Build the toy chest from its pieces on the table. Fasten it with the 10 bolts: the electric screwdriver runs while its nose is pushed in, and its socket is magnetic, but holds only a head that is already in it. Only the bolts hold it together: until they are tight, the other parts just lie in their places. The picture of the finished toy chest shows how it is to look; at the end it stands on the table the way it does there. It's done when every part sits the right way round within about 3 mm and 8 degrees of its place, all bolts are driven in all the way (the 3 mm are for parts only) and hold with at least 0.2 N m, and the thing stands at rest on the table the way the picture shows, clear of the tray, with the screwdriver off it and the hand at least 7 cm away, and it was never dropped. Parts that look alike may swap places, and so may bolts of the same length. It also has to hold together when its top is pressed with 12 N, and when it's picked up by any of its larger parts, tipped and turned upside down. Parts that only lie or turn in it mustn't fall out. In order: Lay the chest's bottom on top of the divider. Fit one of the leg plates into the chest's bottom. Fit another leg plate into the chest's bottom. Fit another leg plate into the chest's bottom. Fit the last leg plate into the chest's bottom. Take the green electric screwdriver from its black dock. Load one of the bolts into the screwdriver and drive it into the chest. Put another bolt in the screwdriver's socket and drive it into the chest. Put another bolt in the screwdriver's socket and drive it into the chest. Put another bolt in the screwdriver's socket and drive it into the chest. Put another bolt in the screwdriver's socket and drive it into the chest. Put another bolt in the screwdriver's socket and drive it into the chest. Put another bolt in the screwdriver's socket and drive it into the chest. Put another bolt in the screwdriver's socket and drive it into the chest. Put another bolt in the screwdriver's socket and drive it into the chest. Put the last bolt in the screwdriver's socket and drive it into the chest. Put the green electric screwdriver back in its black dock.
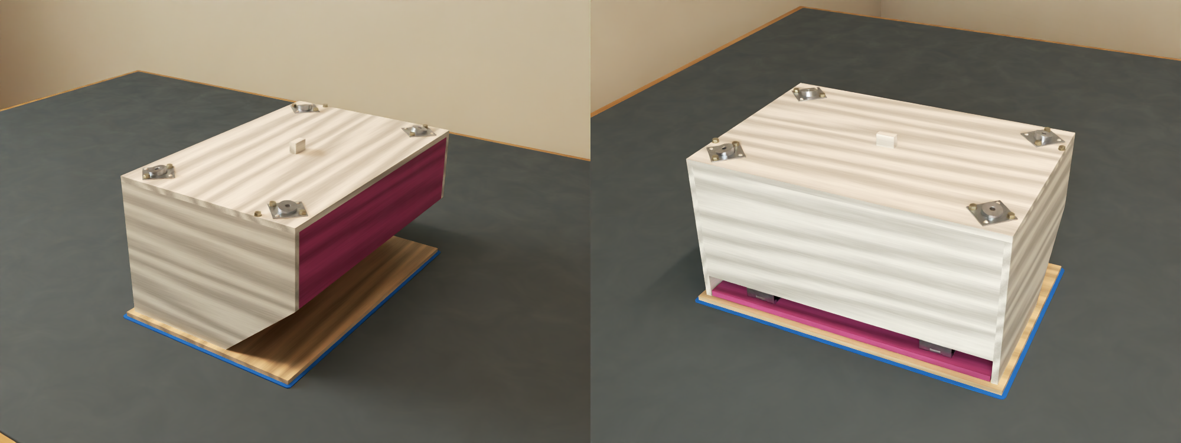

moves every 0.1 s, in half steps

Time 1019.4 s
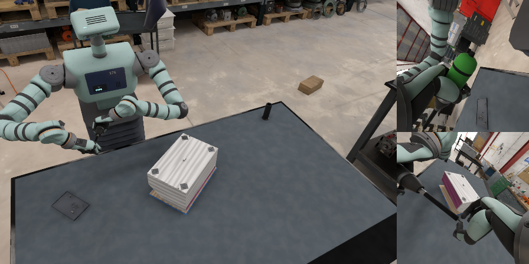C543 R402712439501598520600498506004t515527591i515551592m506537562e314690453 L396723478474592472596529506000t512466603i517462603m504463601e488719523

L500498516
L502496520i498518489
L510492522504496502500
L521486524508492504500e516504520
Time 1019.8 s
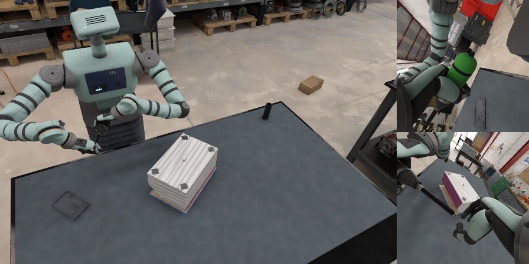C543 R402712439501598520600498506004t515527591i515551592m506537562e314690453 L398722482474593473595529509000t512466603i517462603m504463601e490719525

L538482519514486508500
L554476513522480512500
L572468504526474517500
L588460494529470523500
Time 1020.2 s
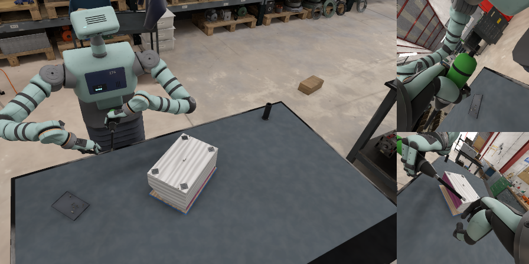C543 R402712439501598520600498506004t515527591i515551592m506537562e314690453 L411717483467593484588537529000t512466603i517462603m504463601e498718533

L594458492531468527500
L592460494529466529500e543492567
L592462494525466531500
L596462492523466534500
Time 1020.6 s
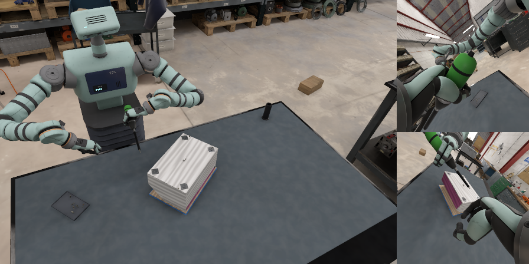C543 R403712439501598520600498506004t515527591i515551592m506537562e314690453 L431708481449585492567546558000t512466603i517462603m504463601e508716548

L596462490519466536500
L596462490515464538500
L594464492513464540500
L592466496513466538500e501514558
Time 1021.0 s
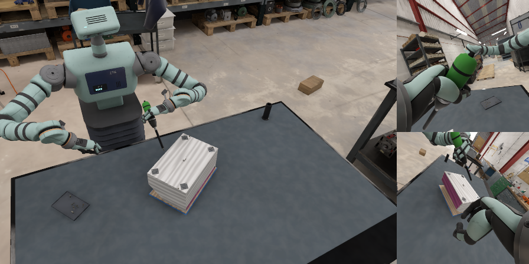C543 R403712439501598520600498506004t515527591i515551592m506537562e314690453 L452700479429569485535553578000t512466603i517462603m504463601e513716564

L592468494515466536500t507481492
L592472492517468536500
L594480492521468534500t507480492
L596486490523468534500
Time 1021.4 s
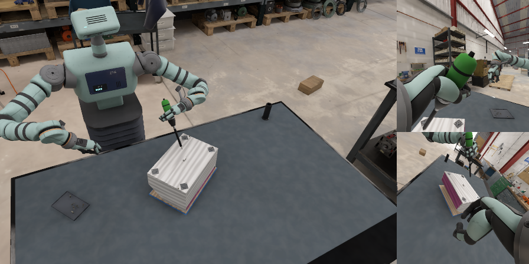C543 R403712439501598520600498506004t515527591i515551592m506537562e314690453 L472695476418551475501545589000t512466603i517461603m504463601e514715574

L598490492523466534500
L600494494525466535500
L604498492525466535500
L606500490525466533500
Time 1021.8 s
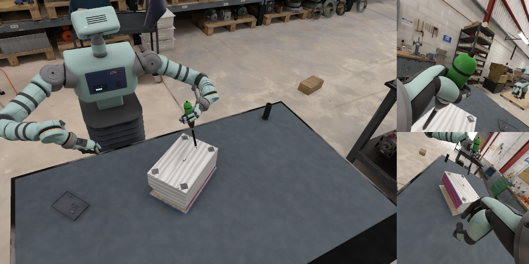C543 R403712439501598520600498506004t515527591i515551592m506537562e314690453 L495694474414534462469524592000t512466603i517461603m504463601e515711581

L600502490525468531500t507480491
L590506492523470532500
L574512496519474526500
L558520499516478520500
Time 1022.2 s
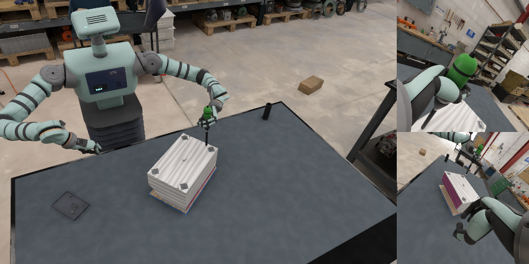C543 R403712439501598520600498506004t515527591i515551592m506537562e314690453 L514697472416522450449501586000t512466603i517461603m504463601e517706584

L538522499510484514500
L518522498506492506500
L506518498
L500510500502498500500
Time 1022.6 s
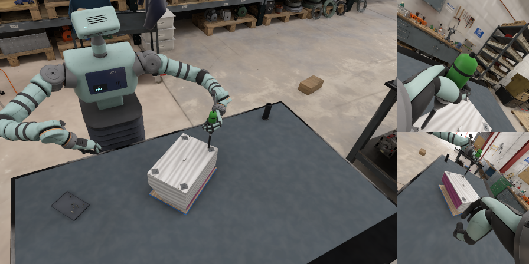C543 R403712439501598520600498506004t515527591i515551592m506537562e314690453 L518702471418520446444494583000t512466603i517461603m504463601e517706584

L498504502
hold
hold
L496494502500500498500
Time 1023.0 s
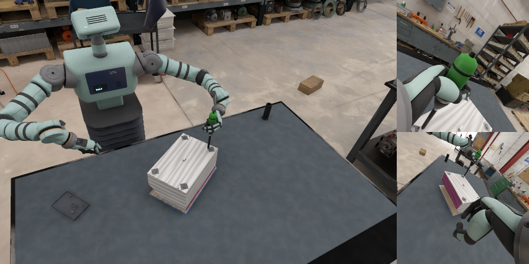C543 R403712439501598520600498506004t515527591i515551592m506537562e314690453 L518703471418520446444494582000t512466603i517461603m504463601e517707584

hold
hold
hold
hold
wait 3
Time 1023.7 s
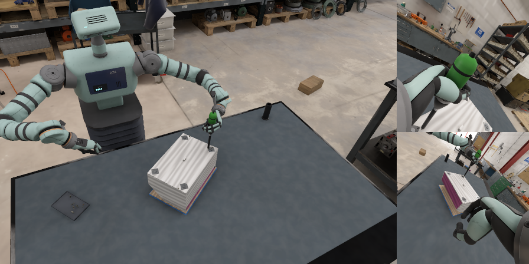C543 R403712439501598520600498506004t515527591i515551592m506537562e314690453 L518703471418520446444494582000t512466603i517461603m504463601e517707584

hold
hold
hold
hold
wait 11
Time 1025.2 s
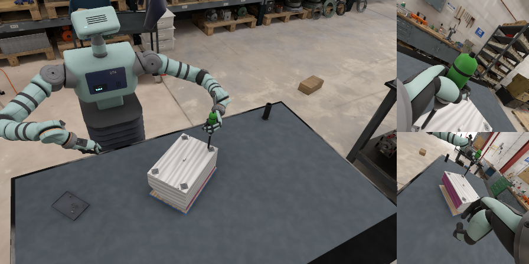C543 R403712439501598520600498506004t515527591i515551592m506537562e314690453 L518703471418520446444494582000t512466603i517461603m504463601e517707584

hold
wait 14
Lt508480491
hold
hold
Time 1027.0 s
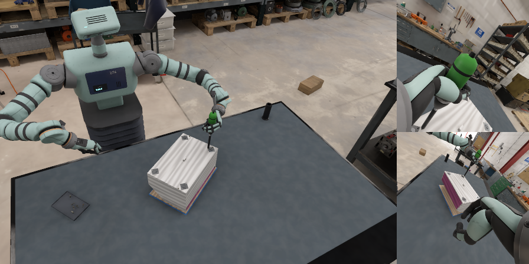C543 R403712439501598520600498506004t515527591i515551592m506537562e314690453 L518703471418520446444494582000t512466603i517461603m504463601e517707584

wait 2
L500496502
L504496502
L506498502
L506500502
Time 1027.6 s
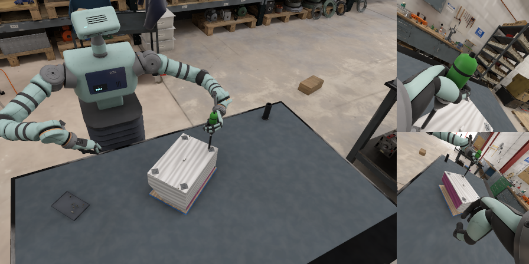C543 R403712439501598520600498506004t515527591i515551592m506537562e314690453 L519703471418520446444494582000t512466603i517461603m504463601e517707584

L506502502
L502500500
L498498500
L498498502
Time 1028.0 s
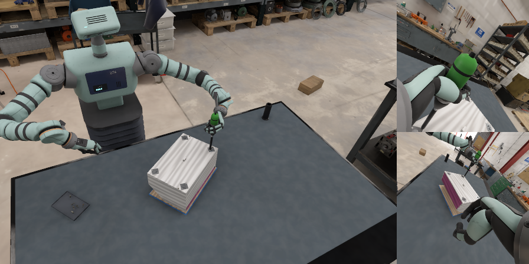C543 R403712439501598520600498506004t515527591i515551592m506537562e314690453 L521704470418520446444494583000t512466603i517461603m504463601e517708583

hold
Li498518489
hold
hold
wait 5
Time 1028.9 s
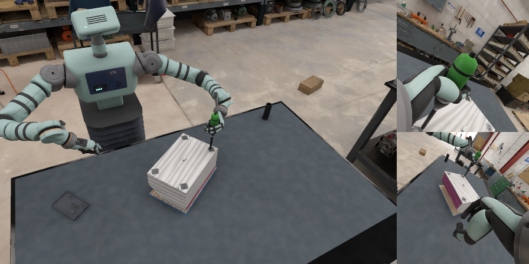C543 R403712439501598520600498506004t515527591i515551592m506537562e314690453 L521704471418520446444494582000t512465603i517461603m504463601e517708583

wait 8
L496496502
hold
L496498502
L498500502
hold
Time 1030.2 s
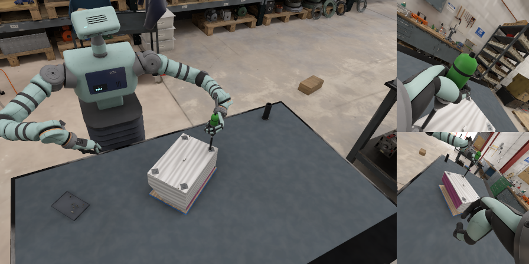C543 R403712439501598520600498506004t515527591i515551592m506537562e314690453 L521705471418520446444494582000t512465603i517461603m504463601e516708583

L496498502
L496498502
L498498502
L498498502
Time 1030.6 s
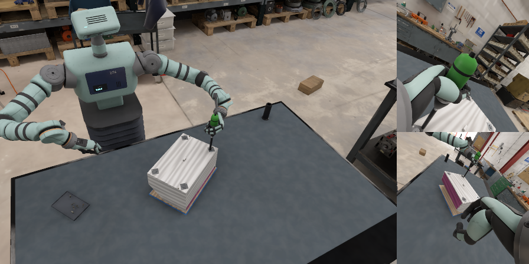C543 R403712439501598520600498506004t515527591i515551592m506537562e314690453 L521706471418520446444494582000t512465603i517461603m504463601e516709583

L496498502
L496498502
L498498502
L498498502
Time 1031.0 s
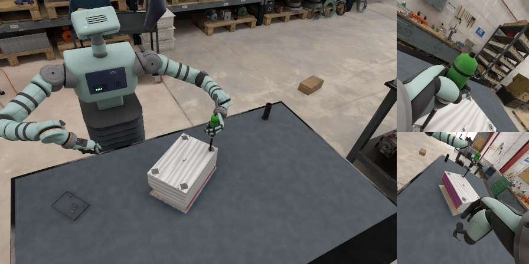C543 R403712439501598520600498506004t515527591i515551592m506537562e314690453 L521706471418520446444494582000t512465603i517461603m504463601e516709583

hold
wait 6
L496496502
L496498502
hold
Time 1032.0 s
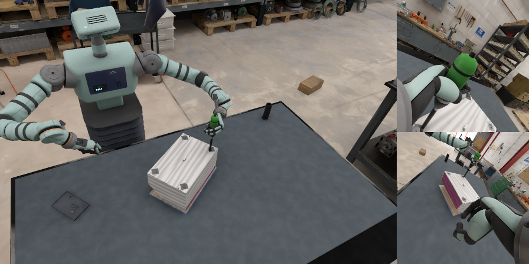C543 R403712439501598520600498506004t515527591i515551592m506537562e314690453 L520707471418520446444494582000t512465603i517461603m504463601e516710583

hold
L498498502
hold
L496498502
L496500500
hold
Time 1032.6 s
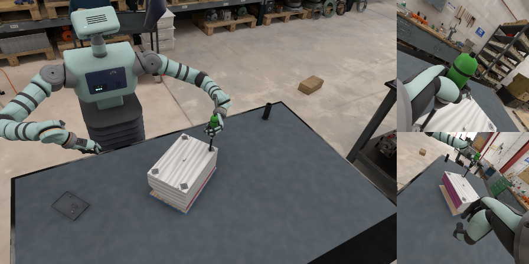C543 R403712439501598520600498506004t515527591i515551592m506537562e314690453 L520707471418520446444494582000t512465603i517461603m504463601e516710583

L498502502
hold
L498502502
hold
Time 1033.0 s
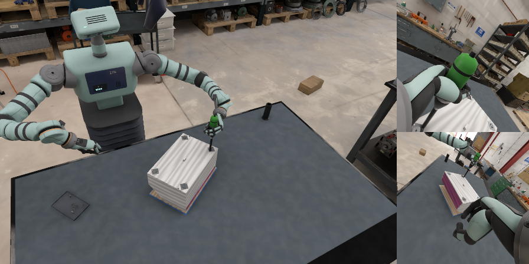C543 R403712439501598520600498506004t515527591i515551592m506537562e314690453 L520708471419521446444494582000t513465603i517461603m504463601e516710583

hold
L500502502
hold
hold
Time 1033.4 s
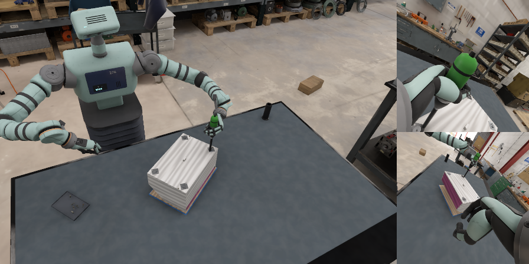C543 R403712439501598520600498506004t515527591i515551592m506537562e314690453 L520708471419521446444494582000t513466603i517461603m504463601e516710583

hold
hold
hold
hold
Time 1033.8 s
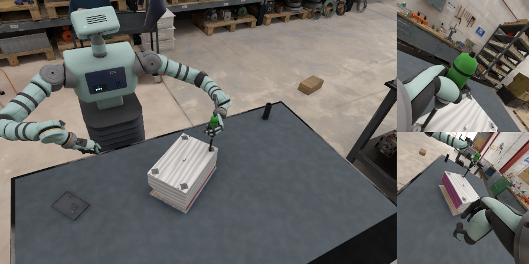C543 R403712439501598520600498506004t515527591i515551592m506537562e314690453 L520708471419521446444494582000t513466603i517461603m504463601e516710583

L496502500
hold
hold
hold
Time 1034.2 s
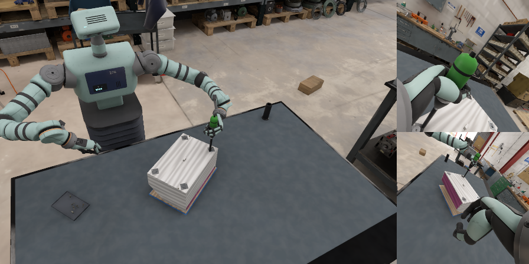C543 R403712439501598520600498506004t515527591i515551592m506537562e314690453 L520708471419521446444494582000t513466603i517461603m504463601e516710583

L500502502
hold
hold
hold
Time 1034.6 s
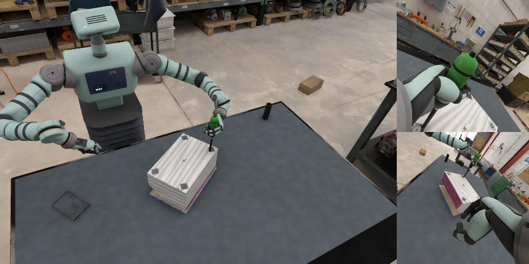C543 R403712439501598520600498506004t515527591i515551592m506537562e314690453 L520708471419521446444494582000t513466603i517461603m504463601e516710583

L500502502
hold
L498502502
hold
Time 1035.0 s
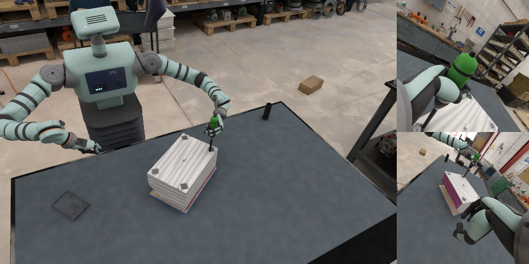C543 R403712439501598520600498506004t515527591i515551592m506537562e314690453 L520708471419521446444494582000t513466603i518461603m504463601e516710583

hold
hold
L500502502
hold
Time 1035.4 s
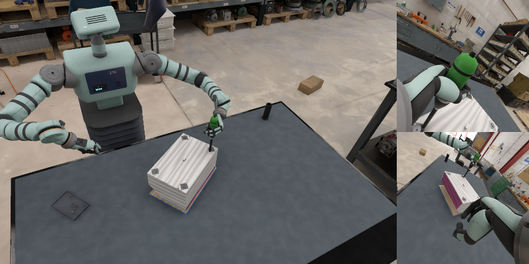C543 R403712439501598520600498506004t515527591i515551592m506537562e314690453 L520709471419521446444494582000t513466603i517461603m504463601e516710583

L498502502
hold
L498504502
hold
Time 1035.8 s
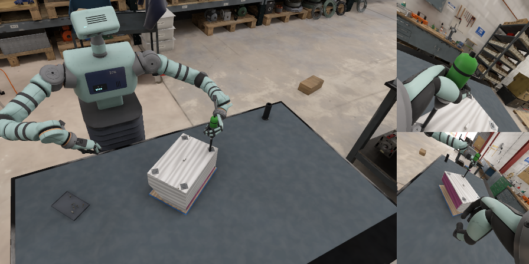C543 R403712439501598520600498506004t515527591i515551592m506537562e314690453 L520709471419521446444494582000t513466603i518461603m504463601e515711583

hold
hold
hold
L500504500
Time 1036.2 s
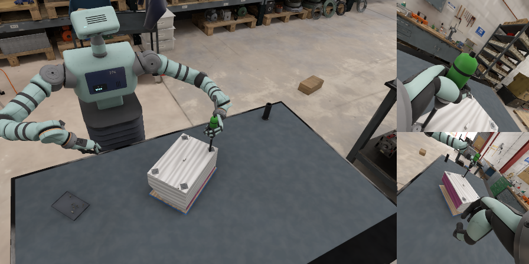C543 R403712439501598520600498506004t515527591i515551592m506537562e314690453 L520709471419521446444494582000t513466603i518461603m504463601e515711583

hold
hold
hold
hold
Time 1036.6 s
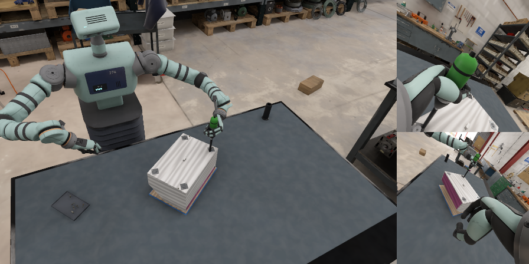C543 R403712439501598520600498506004t515527591i515551592m506537562e314690453 L520709470419521446444494582000t513466603i518461603m504463601e515711583

hold
hold
L498504502
hold
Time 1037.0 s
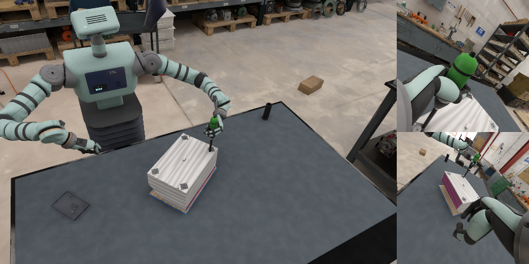C543 R403712439501598520600498506004t515527591i515551592m506537562e314690453 L520709470419521446444494582000t513466603i518461603m504463601e515711583

hold
hold
hold
hold
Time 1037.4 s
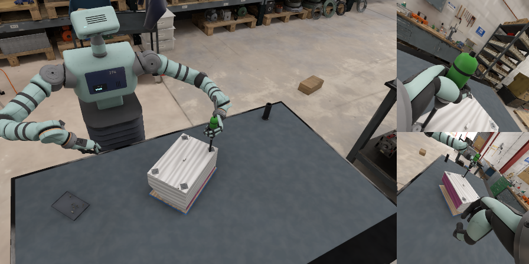C543 R403712439501598520600498506004t515527591i515551592m506537562e314690453 L520709471419521446444494582000t513466603i518461603m504463601e515711583

R500498500
hold
hold
hold
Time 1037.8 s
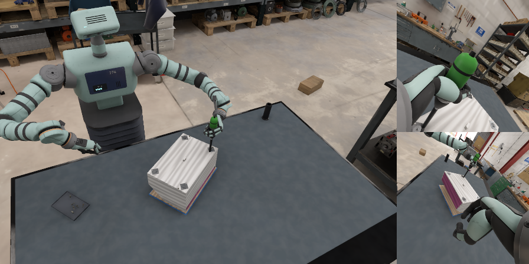C543 R403712439501598520600498506004t515527591i515551592m506537562e314690453 L520709471419521446444494582000t513466603i518461603m504463601e515711583

hold
L500500502
L500498502
L500496502
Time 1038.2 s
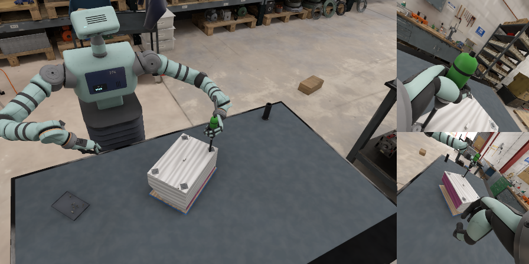C543 R403712439501598520600498506004t515527591i515551592m506537562e314690453 L520709471419521446444494582000t513466603i518461603m504463601e515711583

L500494502
L500492502
L498486502
L496476502
